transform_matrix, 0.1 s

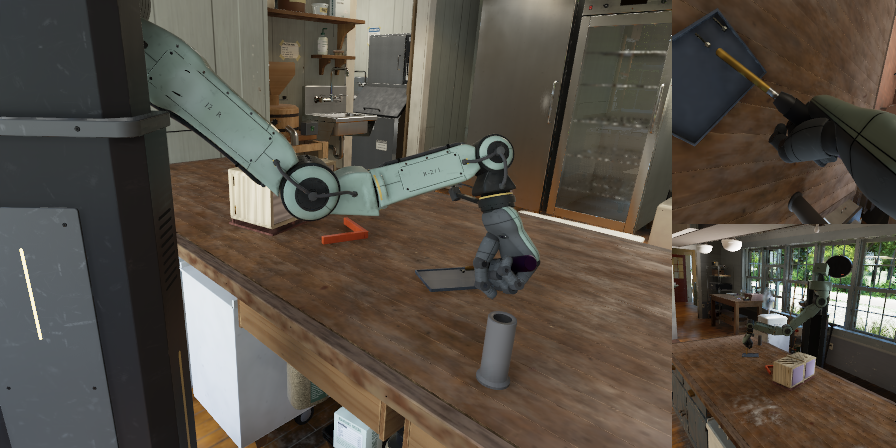R 106 -619 37, -45 45 -77, -2 -87 -50, 0, tips 44 76 123, 27 50 77, 7 48 77, -14 45 71. Base. Camera -622 -312 425, 95 -3 -32, -3 -100 2
matrix: 0.892 -0.019 -0.451 0.106 0.212 -0.865 0.455 -0.619 -0.399 -0.501 -0.768 0.037; gripper: 0.000; thumb: 0.044 0.076 0.123; index: 0.027 0.050 0.077; middle: 0.007 0.048 0.077; ring: -0.014 0.045 0.071
base: 0.000 0.000 0.000

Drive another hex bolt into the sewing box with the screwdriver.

matrix: 0.894 -0.017 -0.448 0.108 0.209 -0.868 0.450 -0.619 -0.396 -0.496 -0.772 0.036; thumb: 0.043 0.078 0.122; index: 0.027 0.057 0.071; middle: 0.006 0.051 0.074; ring: -0.014 0.046 0.069
